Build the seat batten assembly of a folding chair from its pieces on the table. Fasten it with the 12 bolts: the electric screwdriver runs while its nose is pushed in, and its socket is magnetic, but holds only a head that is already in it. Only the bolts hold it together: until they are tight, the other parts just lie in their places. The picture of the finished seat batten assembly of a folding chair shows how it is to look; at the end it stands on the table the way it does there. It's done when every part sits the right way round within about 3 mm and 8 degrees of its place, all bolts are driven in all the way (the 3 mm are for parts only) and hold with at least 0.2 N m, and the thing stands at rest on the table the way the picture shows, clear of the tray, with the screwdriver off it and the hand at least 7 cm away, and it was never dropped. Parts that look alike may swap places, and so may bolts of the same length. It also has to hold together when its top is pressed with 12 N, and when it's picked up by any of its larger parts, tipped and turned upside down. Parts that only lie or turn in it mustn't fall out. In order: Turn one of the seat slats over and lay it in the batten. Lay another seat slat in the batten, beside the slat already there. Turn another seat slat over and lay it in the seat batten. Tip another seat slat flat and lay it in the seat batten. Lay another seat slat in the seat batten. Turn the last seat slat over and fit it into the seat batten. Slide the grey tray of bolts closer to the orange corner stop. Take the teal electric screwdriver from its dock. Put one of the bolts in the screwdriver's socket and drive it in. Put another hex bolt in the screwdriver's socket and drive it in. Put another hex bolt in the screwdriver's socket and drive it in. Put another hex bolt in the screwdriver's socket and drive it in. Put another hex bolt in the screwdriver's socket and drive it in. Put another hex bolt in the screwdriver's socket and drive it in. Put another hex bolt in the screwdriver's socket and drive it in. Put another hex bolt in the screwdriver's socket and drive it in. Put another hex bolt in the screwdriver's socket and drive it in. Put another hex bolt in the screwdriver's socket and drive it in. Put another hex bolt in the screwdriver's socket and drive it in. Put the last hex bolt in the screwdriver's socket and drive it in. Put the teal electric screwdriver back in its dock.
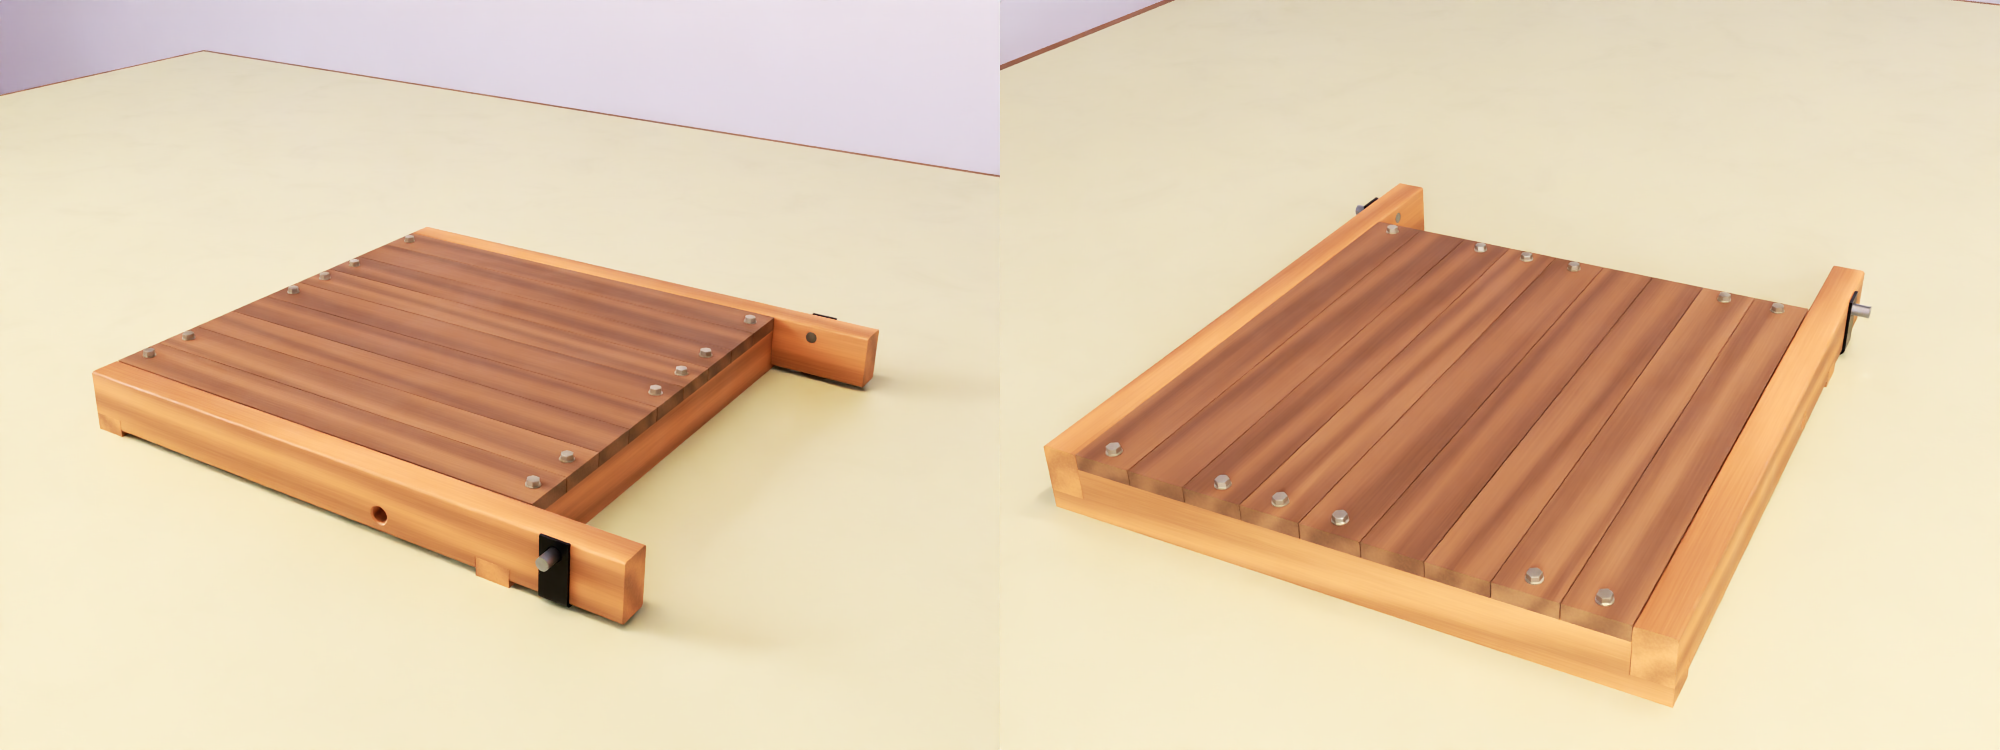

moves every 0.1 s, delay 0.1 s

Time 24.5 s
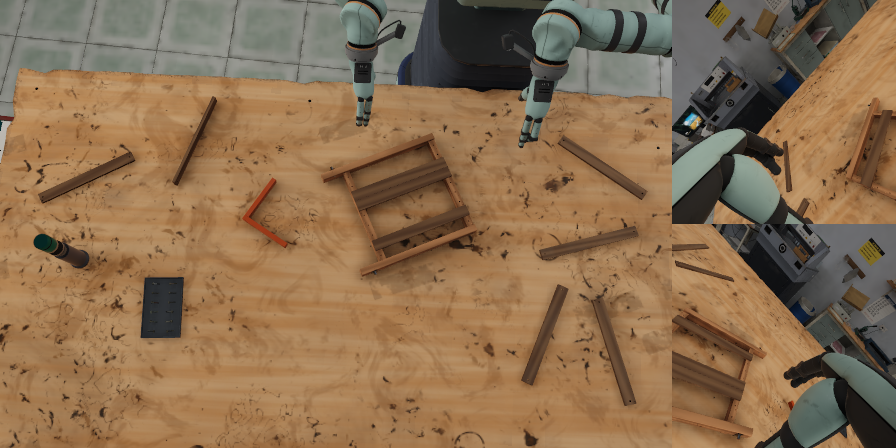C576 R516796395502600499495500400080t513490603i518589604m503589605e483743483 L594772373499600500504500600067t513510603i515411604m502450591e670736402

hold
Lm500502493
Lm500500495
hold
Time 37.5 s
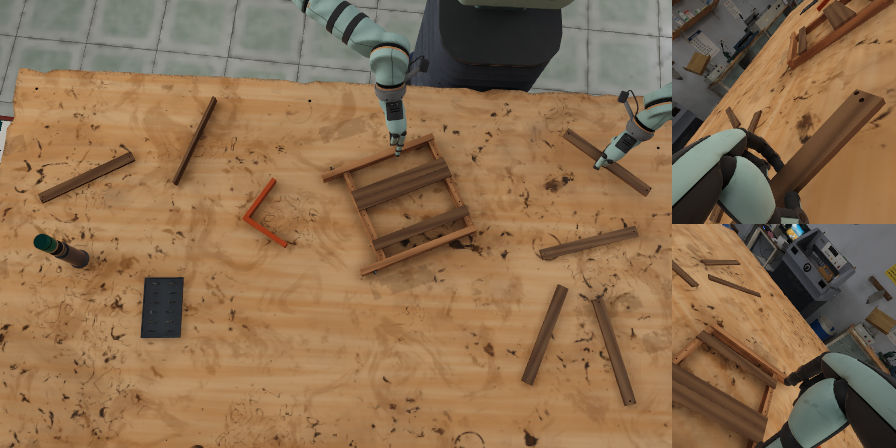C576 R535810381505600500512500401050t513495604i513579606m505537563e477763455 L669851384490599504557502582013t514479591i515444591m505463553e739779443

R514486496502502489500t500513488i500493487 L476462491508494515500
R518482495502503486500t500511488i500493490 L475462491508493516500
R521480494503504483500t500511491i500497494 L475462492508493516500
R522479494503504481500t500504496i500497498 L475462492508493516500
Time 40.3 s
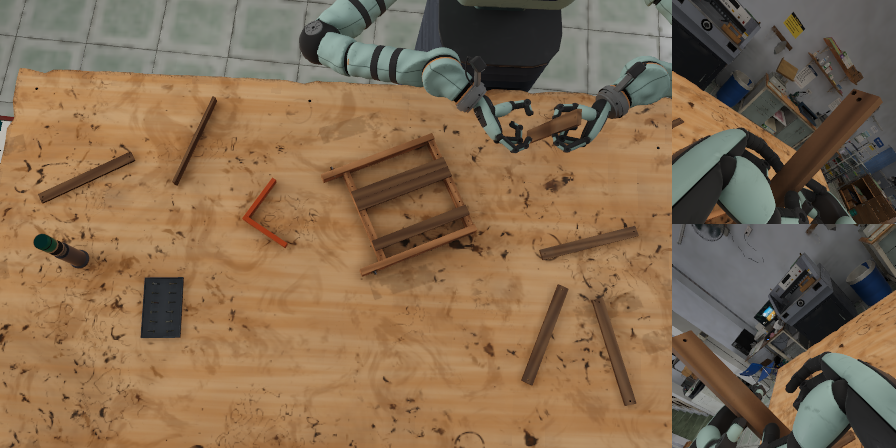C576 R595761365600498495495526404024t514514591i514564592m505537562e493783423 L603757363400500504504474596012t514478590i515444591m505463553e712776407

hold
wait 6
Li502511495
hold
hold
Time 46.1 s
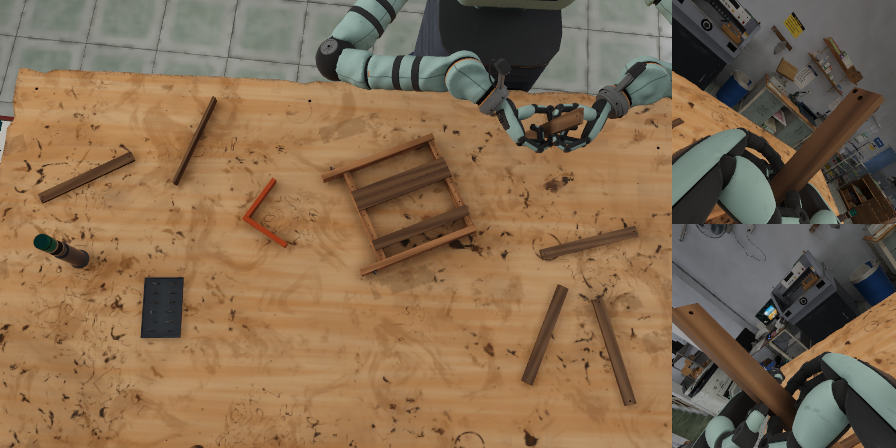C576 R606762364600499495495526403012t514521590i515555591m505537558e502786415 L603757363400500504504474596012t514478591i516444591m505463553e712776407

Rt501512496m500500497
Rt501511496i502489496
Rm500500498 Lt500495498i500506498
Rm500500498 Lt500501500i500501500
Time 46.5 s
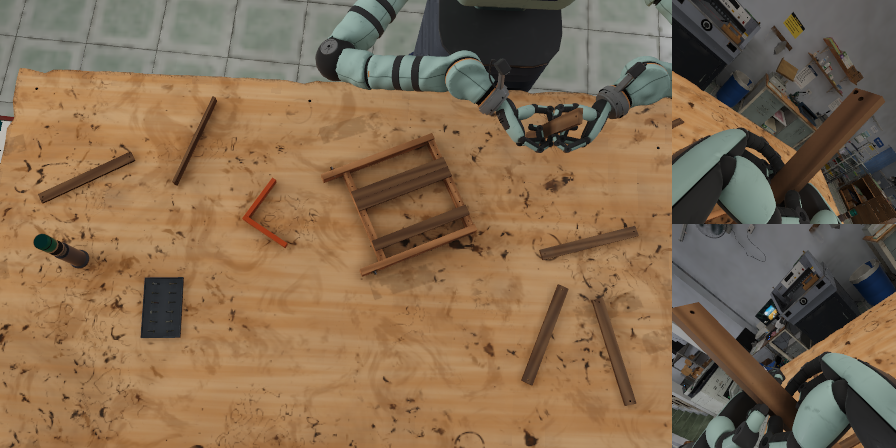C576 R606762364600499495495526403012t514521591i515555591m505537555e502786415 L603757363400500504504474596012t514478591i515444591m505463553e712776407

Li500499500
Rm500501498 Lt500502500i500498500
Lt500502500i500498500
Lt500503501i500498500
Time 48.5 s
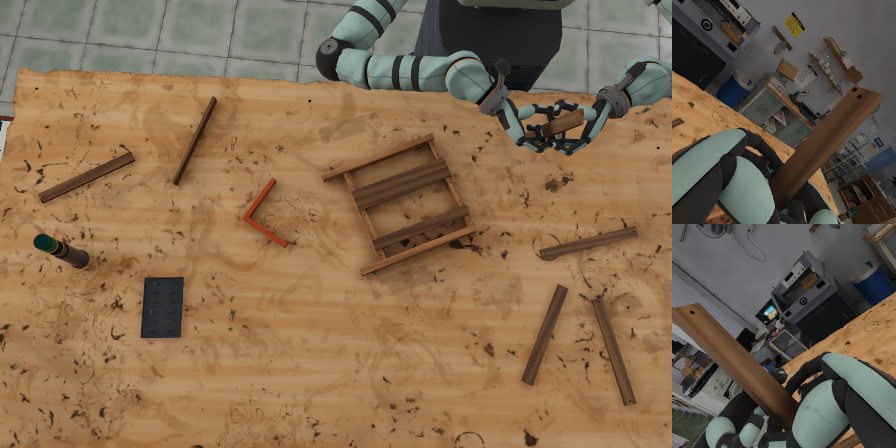C576 R606762364600499495495526403012t514522591i515555592m505538552e502786415 L603757363400500504504474596025t513487591i513434592m505464562e712776407

R499499501 L508499501
R498499502500499501500 L515498501
R496500502 L522498500
R493503502499499503500 L522498500
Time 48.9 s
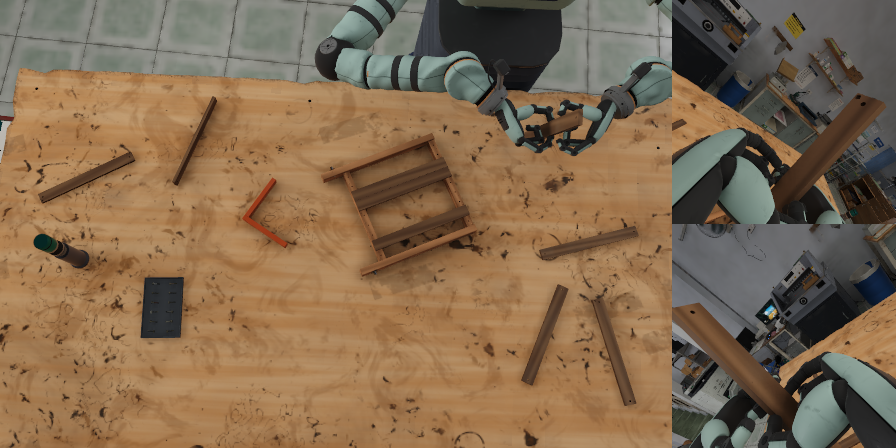C576 R605762364600500495496526403012t515522591i515555592m505538552e501786416 L608758363400500504504474596025t513487591i513434592m505464562e717775411

R489508502498498506500 L517497501
R485514502497497509500i502488494 L509498501
R480520502496495512500
R478525502496494514500 L500499501
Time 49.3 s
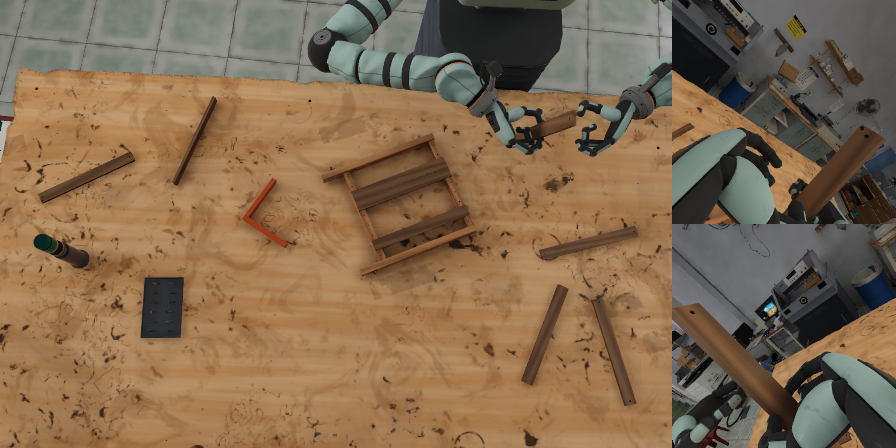C576 R599770365599513500497521402012t515522591i515555591m505538552e495782422 L614757363400500504504474596025t513487591i513434592m505464562e721773415

R478527502496493516500 L500498501
R478528502496493517500
R478528502495493517500i501489495
R479529502495493517500
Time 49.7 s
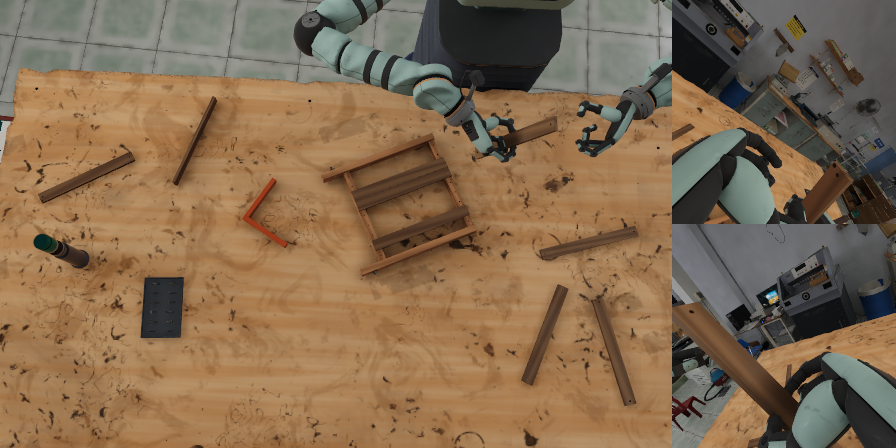C576 R589782365594534507502515401012t515522591i515555591m505538552e489779428 L614757363400500504504474596025t513487591i513434592m505464562e721773415

R479528501495493517500
R478528502495493517500
R478530503496493517500
R478530503496494517500
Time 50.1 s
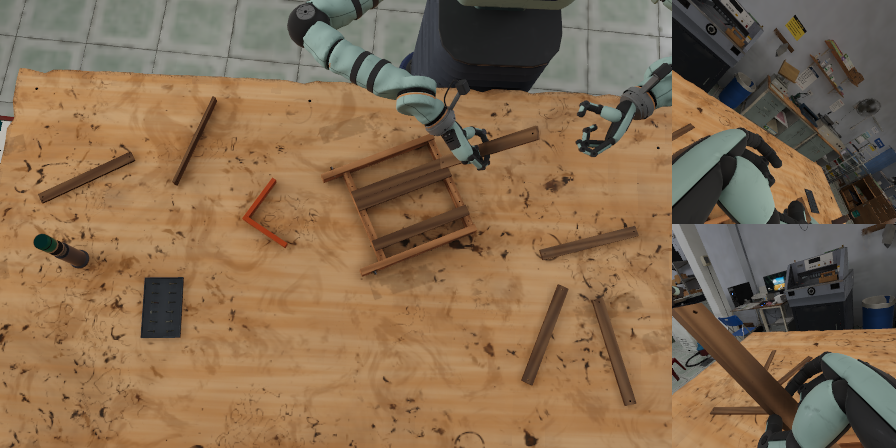C576 R579796366581557513509509401012t515522591i514555591m505538552e486779432 L614757363400500504504474596025t513487591i513434592m505464562e721773415

R479529502495494517500
R478528501495493517500
R477528501496493517500t500511495
R478528502495494517500
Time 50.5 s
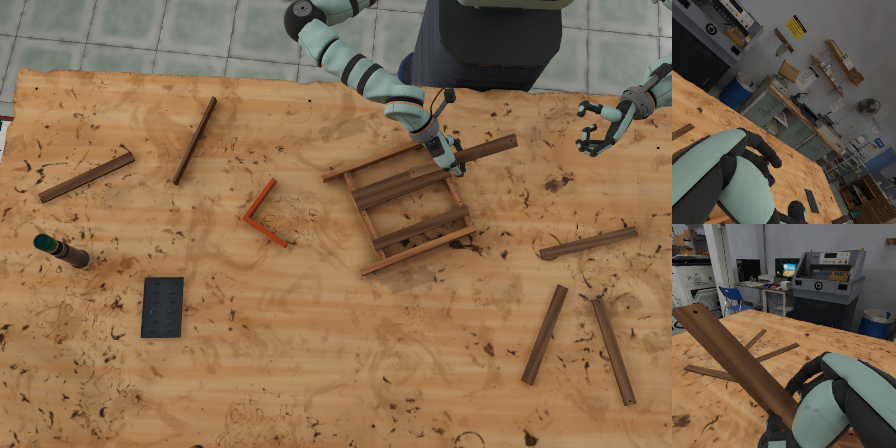C576 R568811366562577516518506402012t515522591i514555591m505538552e485780435 L614757363400500504504474596025t513487591i513434592m505464562e721773415

R478528503495494517500
R478529503496493517500
R478529503496493517500
R479530503495494516500
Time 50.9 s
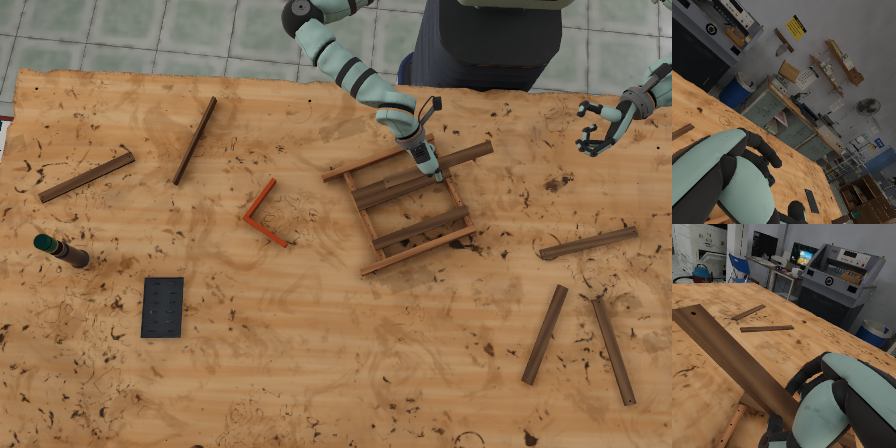C576 R557825367539591515526505404012t514522591i514555591m505538552e484781437 L614757363400500504504474596025t513487591i513434592m505464562e721773415

R480530503495494516500
R482528503496494516500
R485523503496495513500
R489517503497496510500
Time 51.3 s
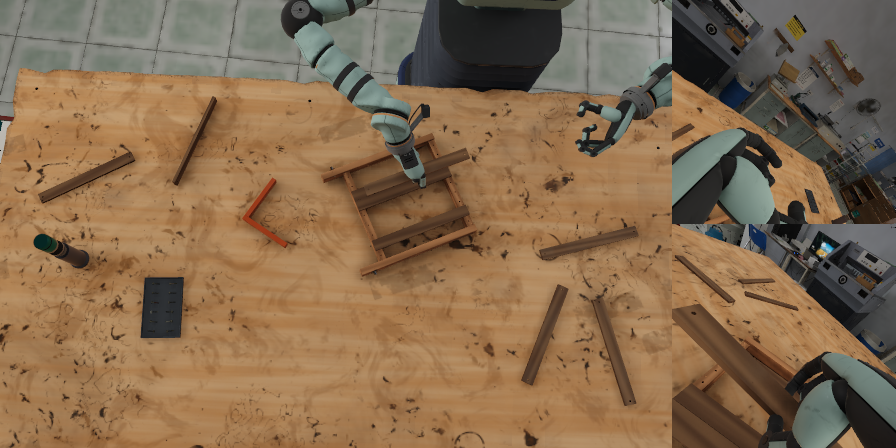C576 R547839367515598511534506406012t514522591i514555591m505538552e483784438 L614757363400500504504474596025t513487591i513434592m505464562e721773415

R493510502498497507500
R497505501
R499501501500500501500
hold
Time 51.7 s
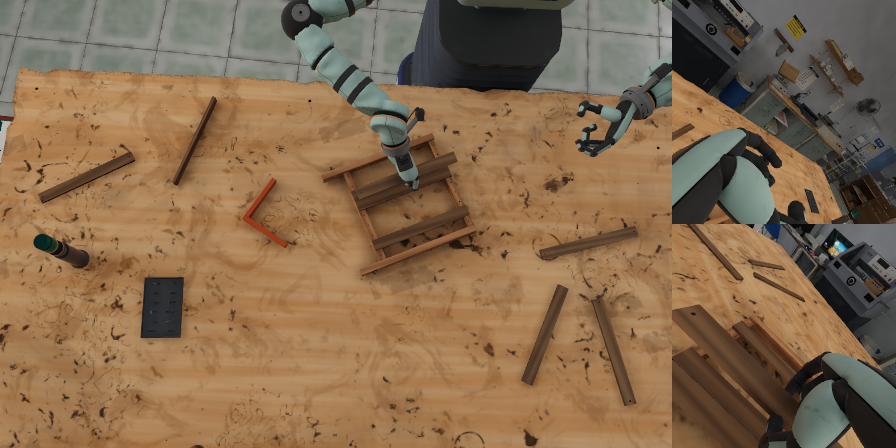C576 R544843368506599509537506407012t514522591i514555591m505538552e483786438 L614757363400500504504474596025t513487591i513434592m505464562e721773415

R501498501
hold
hold
hold
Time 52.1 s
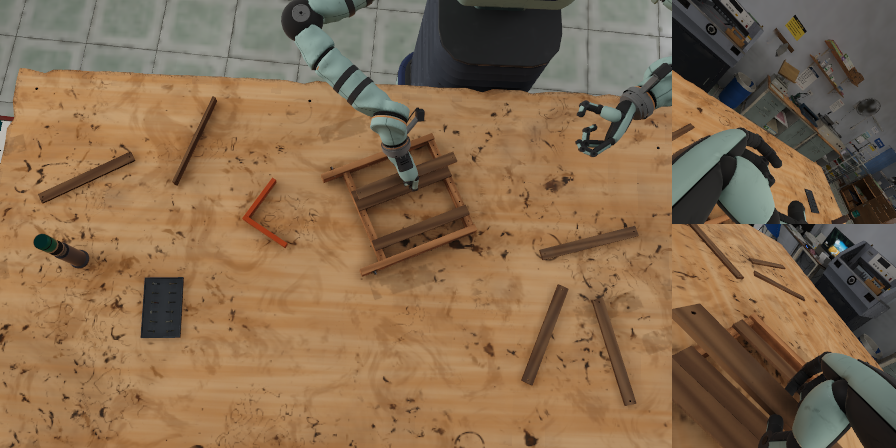C576 R544843368506599509537507407012t514522591i514555591m505538552e483786438 L614757363400500504504474596025t513487591i513434592m505464562e721773415

hold
hold
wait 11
Rt500510496
hold
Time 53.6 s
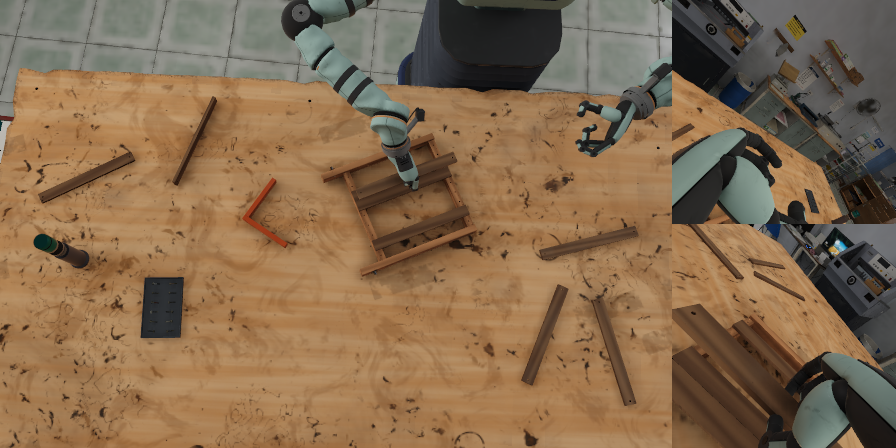C576 R544843368506599509537507407012t514522591i514555591m505538552e483786438 L614757363400500504504474596025t513487591i513434592m505464562e721773415

hold
hold
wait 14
R500499501
R502504497498499499500
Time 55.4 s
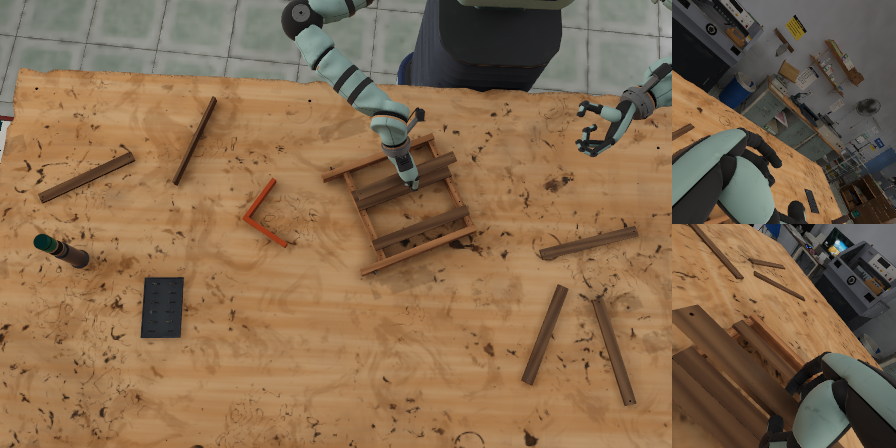C576 R544843368506599509537507407012t514522591i514555591m505538552e483786438 L614757363400500504504474596025t513487591i513434592m505464562e721773415

R504511492496499497500
R506518487494499496500
R508522483493498495500
R507520486494498496500
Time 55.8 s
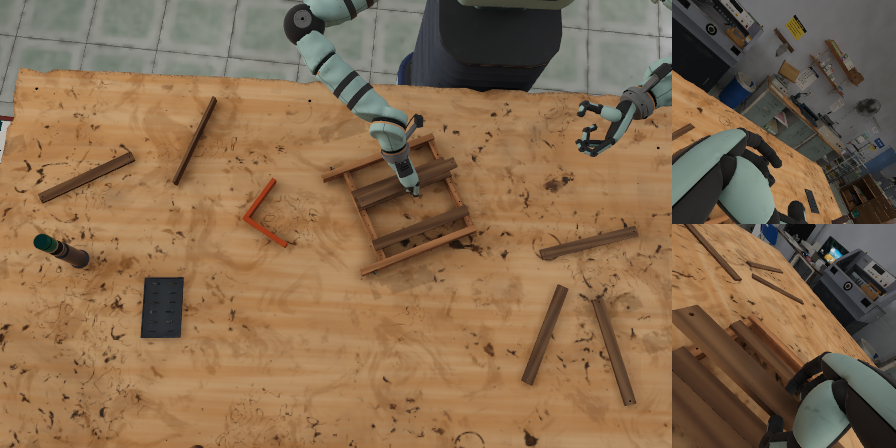C576 R546850363511599503539499408012t514522591i514555591m505538552e486793436 L614757363400500504504474596025t513487591i513434592m505464562e721773415

R505515491496499497500
R503511496
R501507500
R500505501
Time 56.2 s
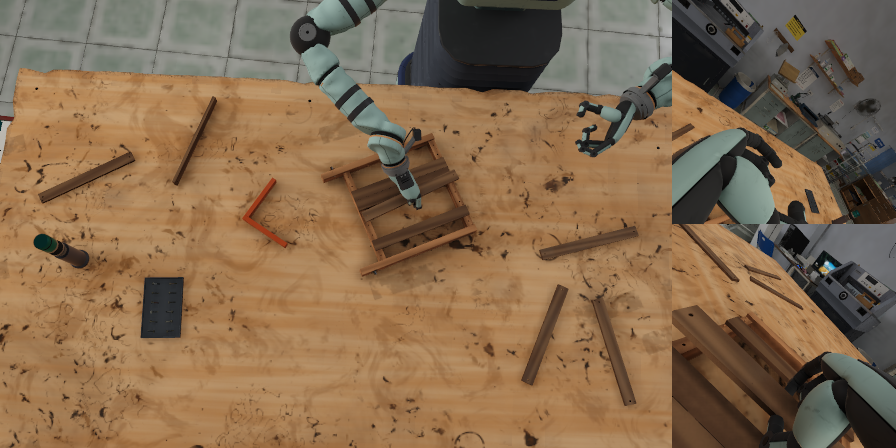C576 R548857359514599499540493409012t514522591i514555591m505538552e487798436 L614757363400500504504474596025t513487591i513434592m505464562e721773415

R500503501
R501502501499501500500
R501502501499502501500
R500502501500502501500
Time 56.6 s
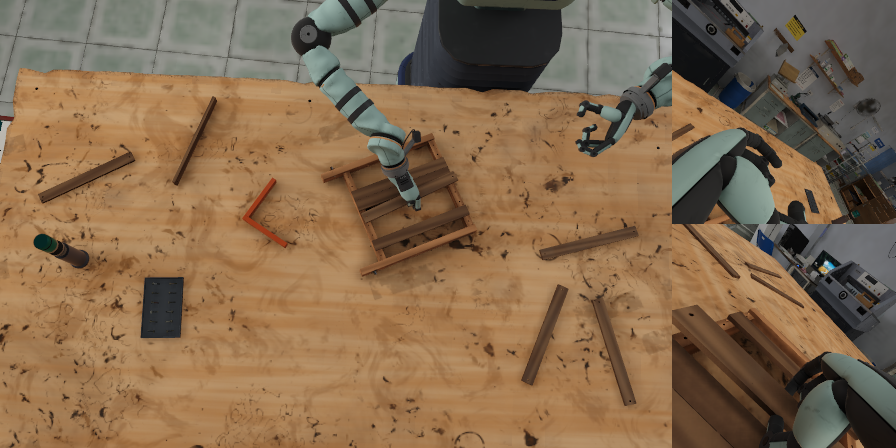C576 R548859359514599498539493408012t514522591i514555591m505538552e488800436 L614757363400500504504474596025t513487591i513434592m505464562e721773415

R500501501500502501500
R500501501500502501500
R500501501500502501500
R500501501501502501500
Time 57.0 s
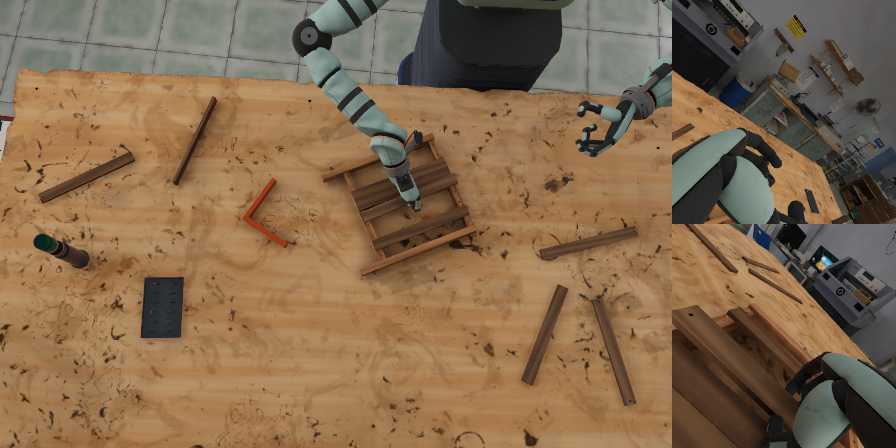C576 R548861359513599498536494407012t514522591i514555591m505538552e488801436 L614757363400500504504474596025t513487591i513434592m505464562e721773415

hold
R500500501501501500500
hold
R500500502500501500500
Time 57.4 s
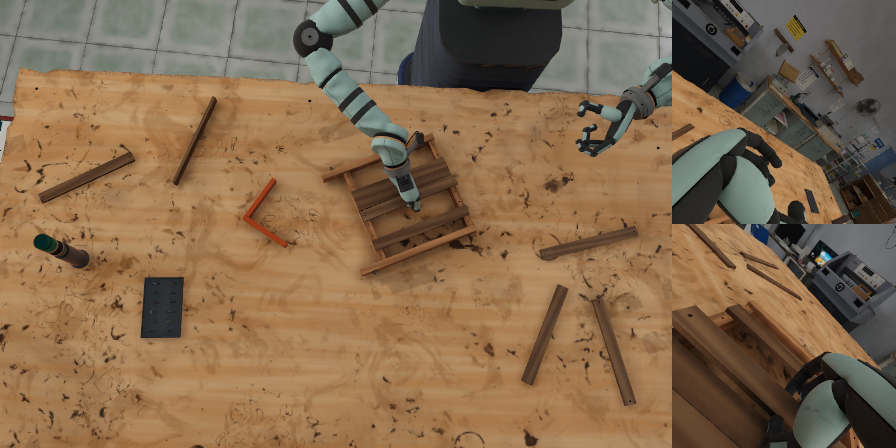C576 R548861359512599499534495406012t513522590i514555591m505538552e489801435 L614757363400500504504474596025t513487591i513434592m505464562e721773415

R500500502500501501500
hold
R500499502501500500500t501508498i502490496
Rt501503499i501496499
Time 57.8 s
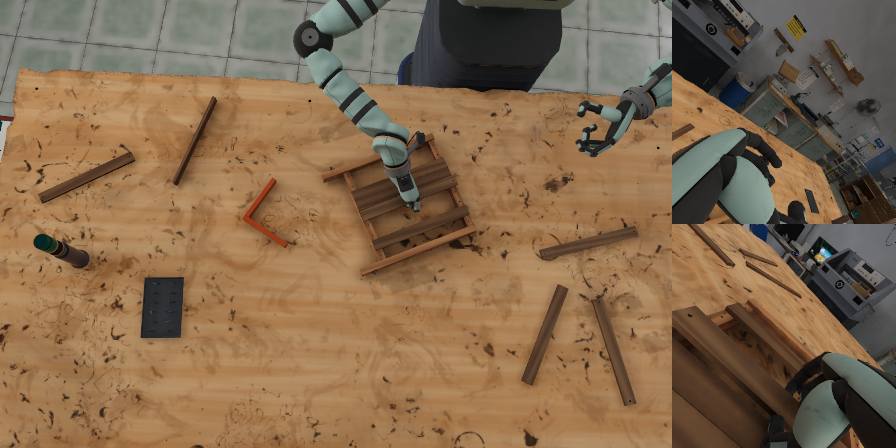C576 R548861359511599500533496406011t513522590i514556592m505538552e489801435 L614757363400500504504474596025t513487591i513434592m505464562e721773415

Rt500499500i500501500
hold
Rt500497500i500501499
Ri500500499
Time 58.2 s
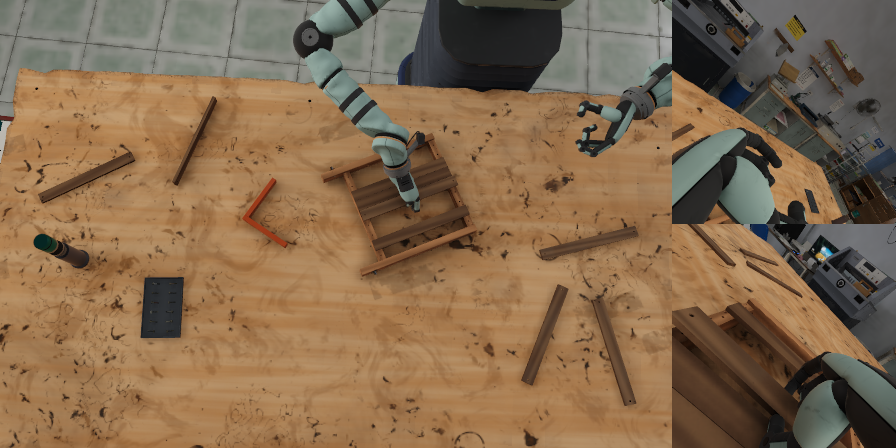C576 R548861359511599501533497406014t513522590i514558592m505538552e489801435 L614757363400500504504474596025t513487591i513434592m505464562e721773415

R500499501t500497500i500501499
Rt499497500
Rt499497500i499502500
Rt499496501i499503500m500499504
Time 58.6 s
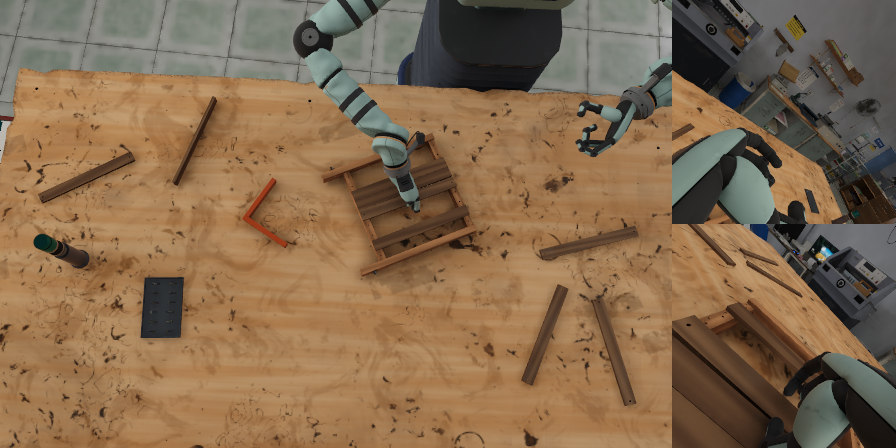C576 R548861359511599501533497406017t513518589i514559591m505538552e489801435 L614757363400500504504474596025t513487591i513434592m505464562e721773415

Rt500496501m500498506
R501494501m500499507
R503487502t501497501m500500505
R509477505t501501500m500501504
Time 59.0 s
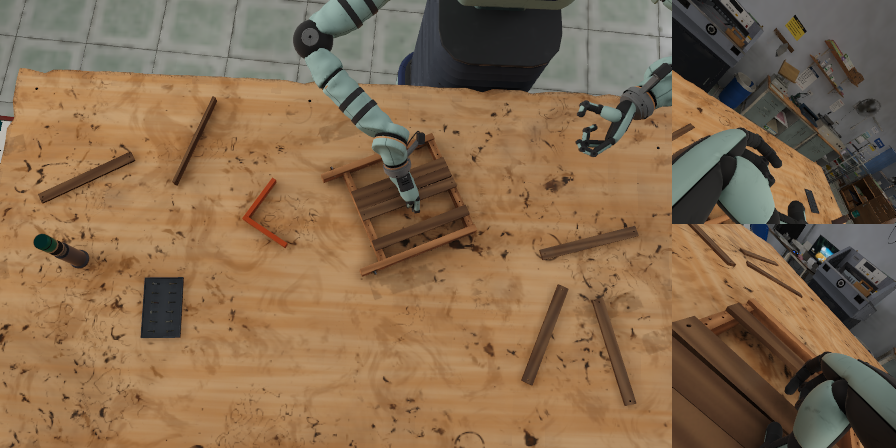C576 R548860359511599501533497406022t513515590i514562591m505536559e488800435 L614757363400500504504474596025t513487591i513434592m505464562e721773415

R516469508t501502500
R517471508
R515478506
R509488503
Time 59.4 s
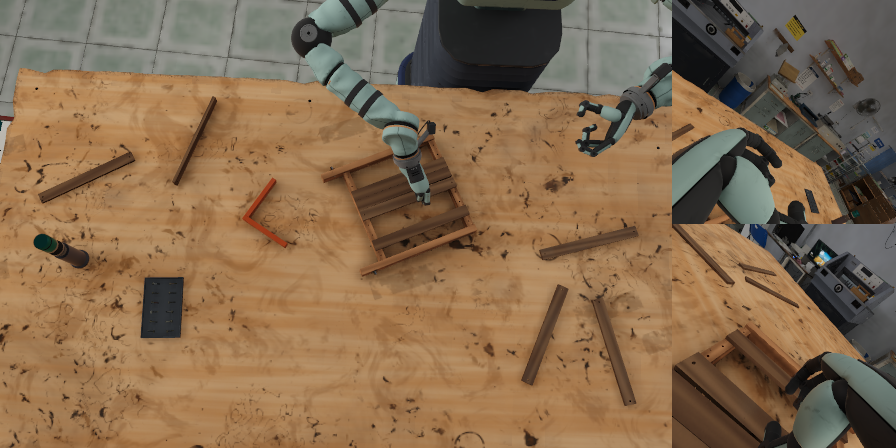C576 R554848362511599500533496406021t514516590i514562591m505537562e488796433 L614757363400500504504474596025t513487591i513434592m505464562e721773415

R503496502
hold
hold
R500498501
hold
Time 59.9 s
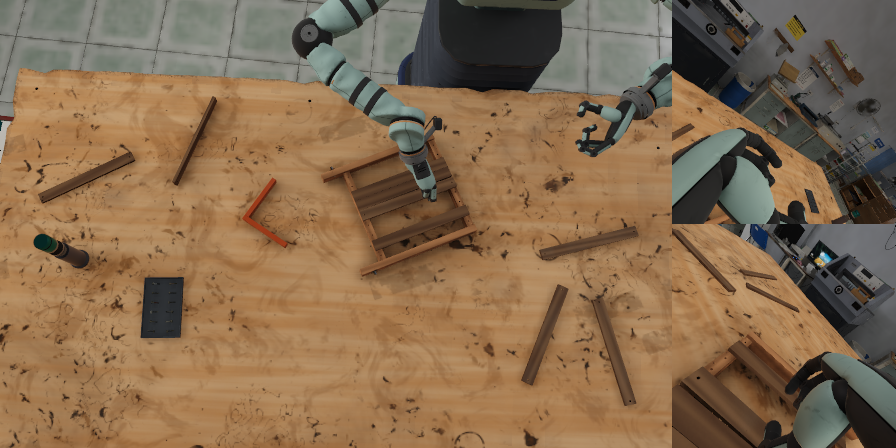C576 R556847362512599501533497406021t514516590i514562591m505537562e488795433 L614757363400500504504474596025t513487591i513434592m505464562e721773415

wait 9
Rt500498500i500502500
R503500504501500501500t498493501i499508500
R505503507502500503500t499488507i499513507
R508505509503499505500t499486511i499516513
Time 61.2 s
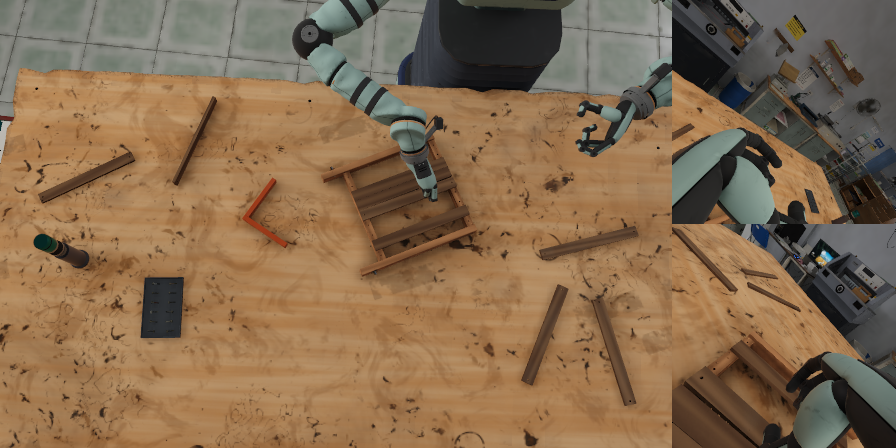C576 R557848364509600502534499406031t513510593i513570594m505537562e489796432 L614757363400500504504474596025t513487591i513434592m505464562e721773415

R510506511504498505500t500485511i500516511e507499489
R510507512505498505500t503486506i501512504
R510506512505499506500t501490502i501506501
R509507511504499505500t500495500i501503500
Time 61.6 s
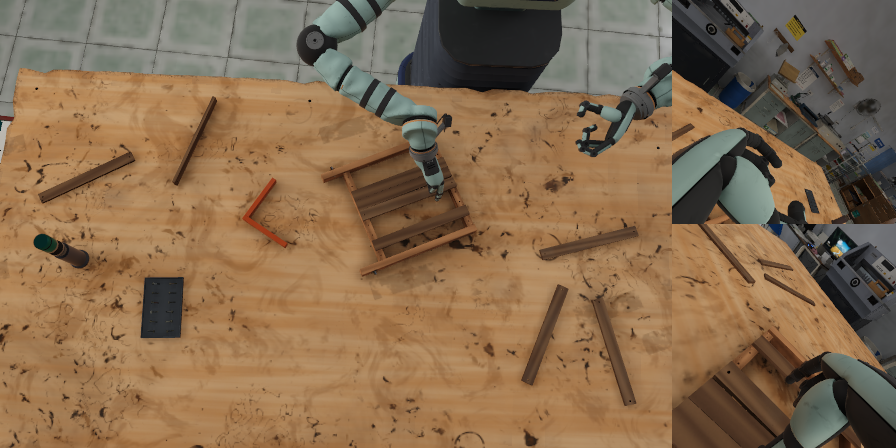C576 R561851368501600509535508407058t514492604i513588604m505537562e492796428 L614757363400500504504474596025t513487591i513434592m505464562e721773415

R508509510504499504500t499498500i500501500
R505510507
R502511503501499501500
R500509502
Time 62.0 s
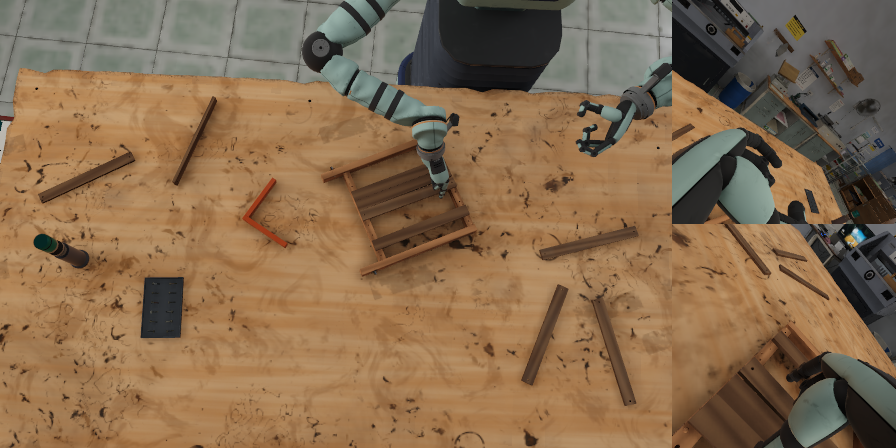C576 R563856371497599513536513408061t513490603i513589604m505537562e494798426 L614757363400500504504474596025t513487591i513434592m505464562e721773415

R499505503
R498501504
R498499505
R498498504
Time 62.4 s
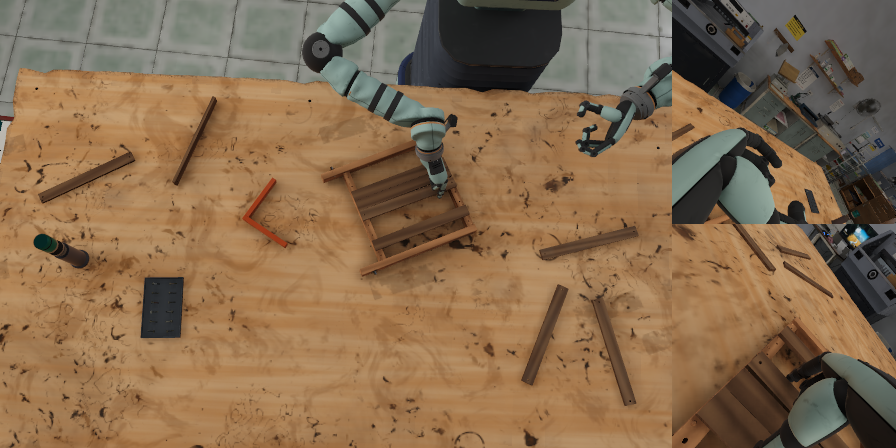C576 R562858372497599513537513408060t513490603i513589604m505537562e494799427 L614757363400500504504474596025t513487591i513434592m505464562e721773415

R499498503
R500498502
R500496500
R500492498
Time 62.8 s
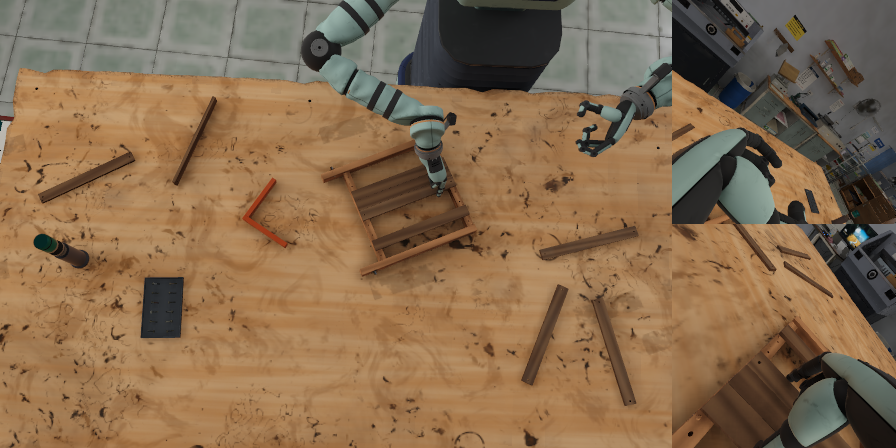C576 R562857373497599513537513408060t513490603i513589604m505537562e493799427 L614757363400500504504474596025t513487591i513434592m505464562e721773415

R499488497499501499500t500503501i500499501
R493483490496502496500t500508501i500493502
R486478482493502492500t500510497i500488496
R484479480492502491500t500512491i500488491
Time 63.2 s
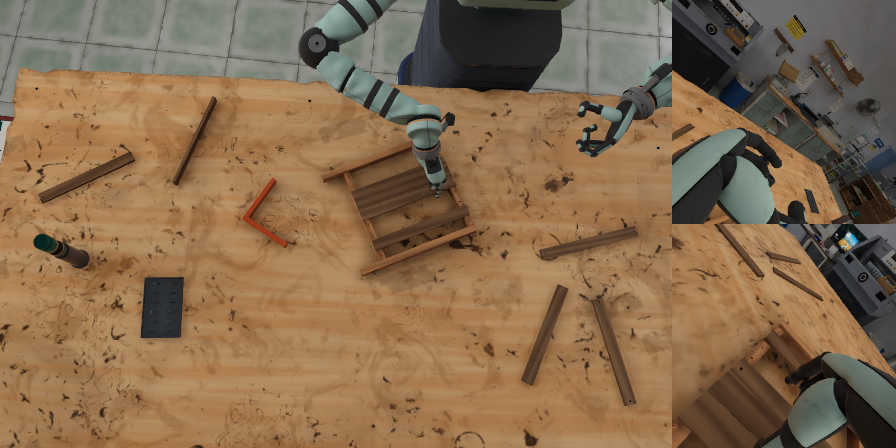C576 R559851368503600508535506407048t513498604i513580606m505537562e491796430 L614757363400500504504474596025t513487591i513434592m505464562e721773415

R486484482493502492500t500511487i500491487
R492490489495502495500t500510489i500492489
R498495497t500510494i500491495
Rt499502500i500498500
